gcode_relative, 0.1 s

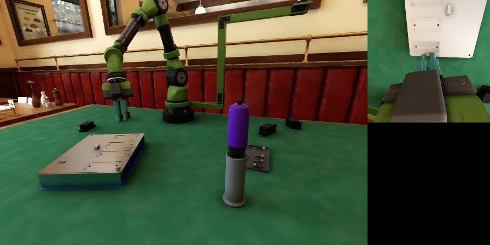R 357 -48 105, 22 20 -95, 55 -83 -5, 11. Camera 831 410 283, -86 -40 -31, -40 91 -4

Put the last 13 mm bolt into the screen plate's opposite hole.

G91 G1 X7.6 Y-22.0 Z-1.2 A0.8 B-2.7 C-2.6 S0.0
